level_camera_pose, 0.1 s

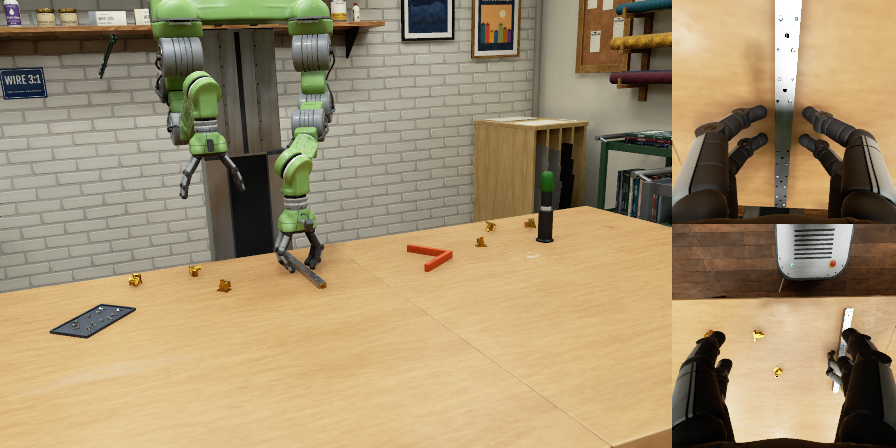R -334 275 1495, 0 100 0, 93 0 36, 126, tips 18 -74 147, 18 74 147, -18 74 147, -18 -74 147. L -114 467 1428, 0 100 0, -92 0 -40, 39, tips 18 28 146, 18 -27 146, -18 -27 146, -18 27 146. Base. Camera 1242, -1 25 97, 100 5 0
R416569624500600500593500536126t500500500i500500500m500500500r500500500 L471617607500600500408500460039t500500500i500500500m500500500r500500500 B500500500

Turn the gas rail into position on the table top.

R417569624500600500593500536126 L471616607500600500408500460040i500499500r500503500
